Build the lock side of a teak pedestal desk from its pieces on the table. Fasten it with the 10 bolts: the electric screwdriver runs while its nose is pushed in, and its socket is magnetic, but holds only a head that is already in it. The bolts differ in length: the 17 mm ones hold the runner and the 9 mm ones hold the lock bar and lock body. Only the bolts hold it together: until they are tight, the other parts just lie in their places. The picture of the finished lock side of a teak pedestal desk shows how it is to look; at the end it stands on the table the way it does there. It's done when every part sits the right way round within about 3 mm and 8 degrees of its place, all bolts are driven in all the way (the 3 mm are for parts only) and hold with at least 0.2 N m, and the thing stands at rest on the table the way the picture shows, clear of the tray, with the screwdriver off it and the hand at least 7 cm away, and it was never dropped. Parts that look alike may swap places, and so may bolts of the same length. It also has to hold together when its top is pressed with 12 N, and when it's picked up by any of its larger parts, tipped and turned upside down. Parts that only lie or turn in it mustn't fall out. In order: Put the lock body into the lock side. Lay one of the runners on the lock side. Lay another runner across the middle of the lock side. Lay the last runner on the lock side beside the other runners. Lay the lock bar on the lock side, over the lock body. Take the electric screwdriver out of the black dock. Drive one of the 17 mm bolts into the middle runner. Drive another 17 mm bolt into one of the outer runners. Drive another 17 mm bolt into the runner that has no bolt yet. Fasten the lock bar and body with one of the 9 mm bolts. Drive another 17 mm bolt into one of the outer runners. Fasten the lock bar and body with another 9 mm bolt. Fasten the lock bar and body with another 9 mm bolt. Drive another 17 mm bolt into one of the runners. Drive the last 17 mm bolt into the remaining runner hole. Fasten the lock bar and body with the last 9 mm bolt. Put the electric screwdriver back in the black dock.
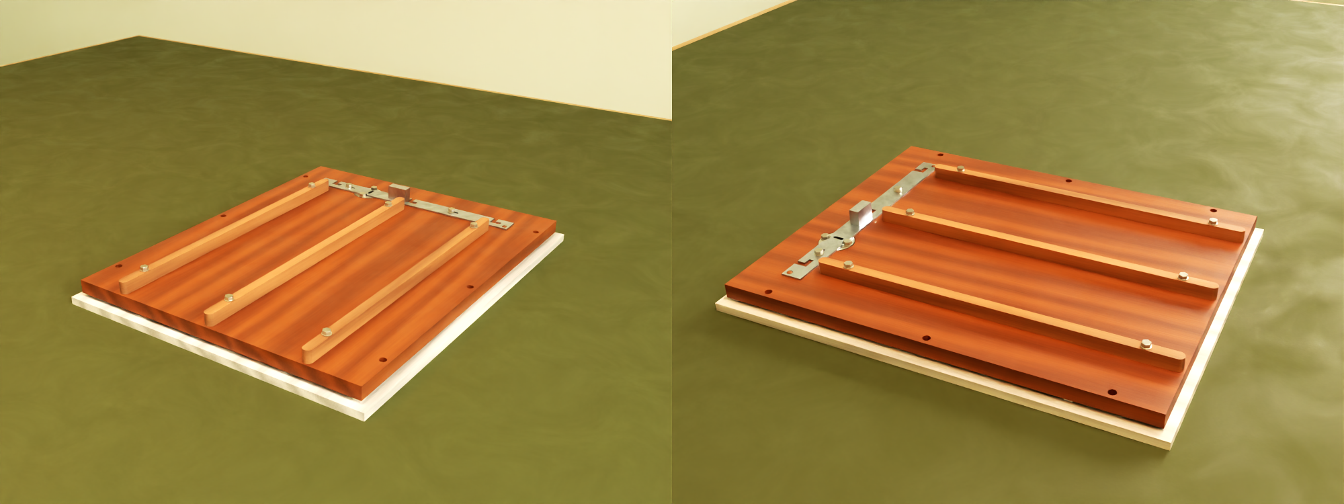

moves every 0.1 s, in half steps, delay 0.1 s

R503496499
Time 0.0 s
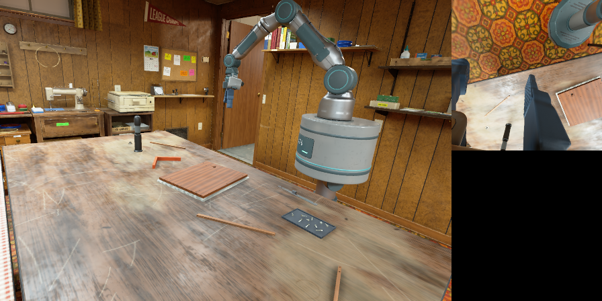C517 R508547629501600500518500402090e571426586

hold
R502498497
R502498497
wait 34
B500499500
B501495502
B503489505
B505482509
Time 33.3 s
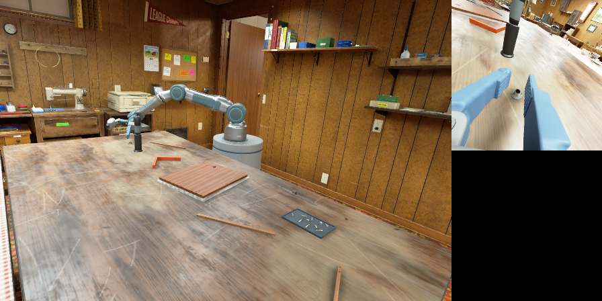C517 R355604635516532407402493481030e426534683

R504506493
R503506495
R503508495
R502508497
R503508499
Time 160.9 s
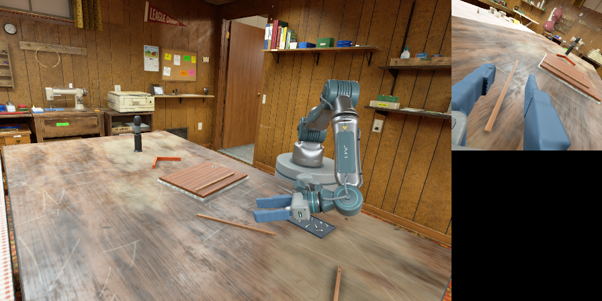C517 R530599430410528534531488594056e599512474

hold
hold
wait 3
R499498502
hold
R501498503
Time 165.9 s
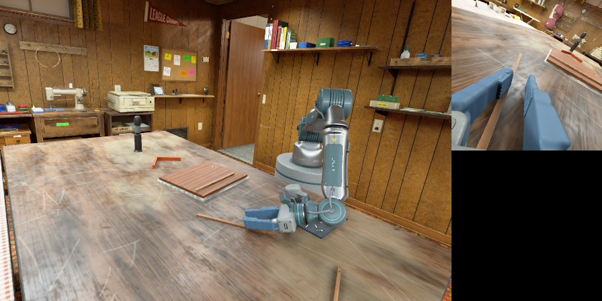C517 R523609431410529533531489594026e594519472

R498502499
R497502498
R496502495
R497500493
R497502493
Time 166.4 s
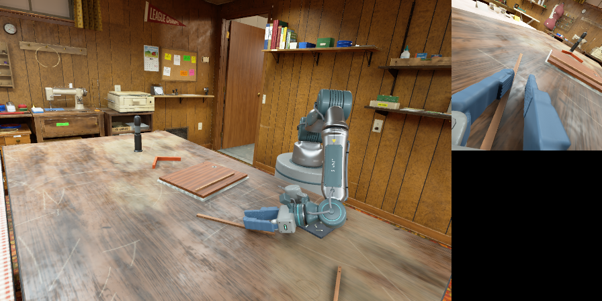C517 R522609430410529533532489594026e594520471

R499502494
R498504496
R498504499
R498502499
R498500499
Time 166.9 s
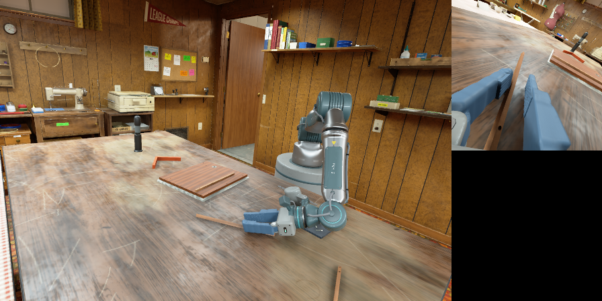C517 R522610428410529533531489594027e593522471

R497500498
R499498497
R499494497
R499492497
R498490496
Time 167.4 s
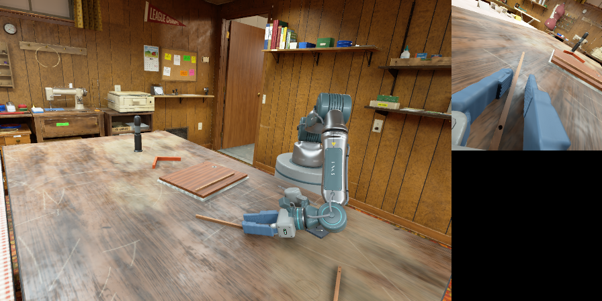C517 R522610427410529534531488594027e593523470

R497488498
R497482501
R499476504
R502478504
R507484500
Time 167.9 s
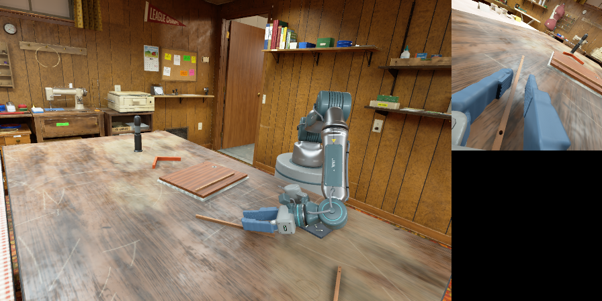C517 R521606426410529533531488594027e593520471

R511488495
R512488493
R512492493
R512494493
R512496493
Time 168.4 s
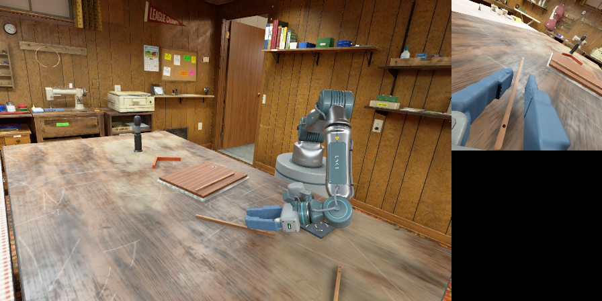C517 R524604424410529534531488594027e595520471

R509498494
R505500496
R503500499
hold
hold
hold
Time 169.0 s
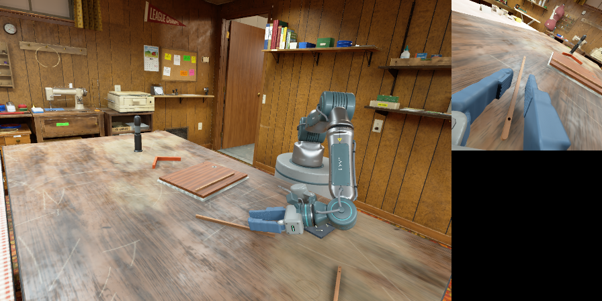C517 R525605423410529533531488594027e596521470

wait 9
R498496503500500500496
R493498503
R489498502
R488498504
R488498504499500502496
R489500505
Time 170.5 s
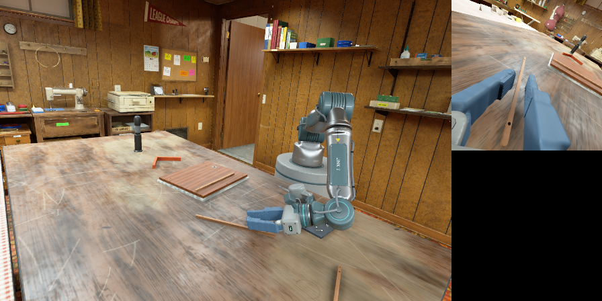C517 R523605423410529534532488594019e594522470

R492504504
R493506503
R493508503
R493508503
R495508504
